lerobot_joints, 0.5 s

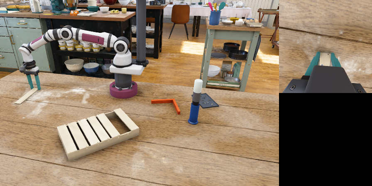R joints 81 72 45 -21 74 74, 90 -551 772, 0 0 -100, -8 100 0, 37. Camera 1113 360 1376, -86 -20 -47, -23 97 0
{"j1.pos": 80.8, "j2.pos": 71.7, "j3.pos": 45.2, "j4.pos": -21.1, "j5.pos": 74.1, "j6.pos": 74.0, "grip.pos": 46}

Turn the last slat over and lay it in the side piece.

{"j1.pos": 78.3, "j2.pos": 63.0, "j3.pos": 53.9, "j4.pos": -26.3, "j5.pos": 72.8, "j6.pos": 78.6, "grip.pos": 41}
